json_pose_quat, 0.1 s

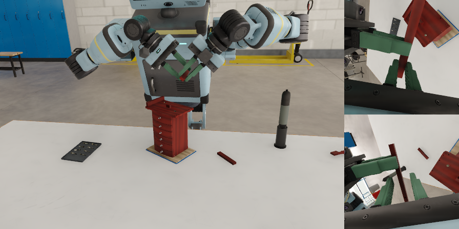R 469 121 344, 0 72 -70, 1 -70 -72, 36. L 511 133 345, 0 -70 -71, -1 71 -70, 16. Base. Camera 1378 272 575, -90 -19 -38, -20 98 -4
{"right": {"position": [0.469, 0.121, 0.344], "rotation": [0.388, -0.922, -0.005, -0.002], "gripper": 0.036}, "left": {"position": [0.511, 0.133, 0.345], "rotation": [0.000, 0.005, -0.925, 0.380], "gripper": 0.016}, "base": [0.000, 0.000, 0.000]}

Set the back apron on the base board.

{"right": {"rotation": [0.391, -0.920, -0.006, -0.005], "gripper": 0.000}, "left": {"gripper": 0.000}}
